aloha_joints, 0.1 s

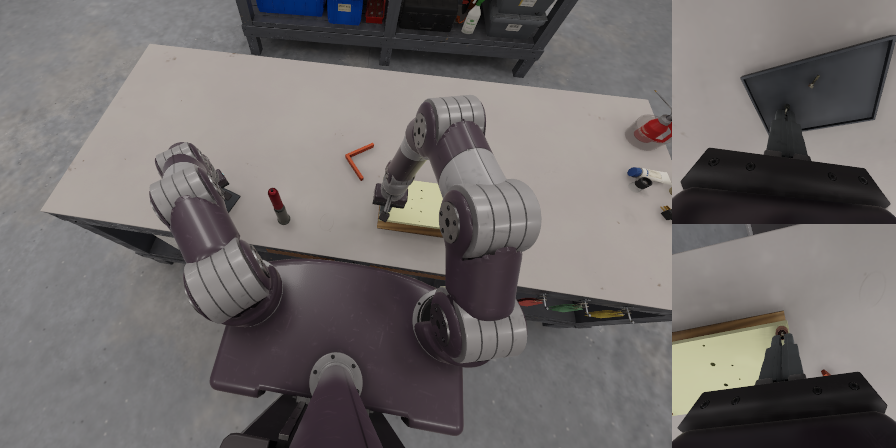R joints -16 47 35 85 5 10 10, 425 -82 125, 2 2 -100, 0 100 2, 5. L joints 41 85 22 39 -3 24 8, 448 531 17, 11 12 -99, -74 68 0, 2. Torso joints 848. Base. Camera 1 12 940, 39 6 -92, 16 -99 0
[0.720, 1.482, 0.391, 0.678, -0.044, 0.420, 0.143, 0.02, -0.273, 0.820, 0.619, 1.487, 0.091, 0.179, 0.183, 0.05, 0.848, 0.000, 0.000, 0.000]

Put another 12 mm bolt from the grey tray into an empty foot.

[0.720, 1.485, 0.390, 0.677, -0.044, 0.420, 0.143, 0.00, -0.272, 0.824, 0.620, 1.484, 0.090, 0.176, 0.183, 0.00, 0.848, 0.000, 0.000, 0.000]
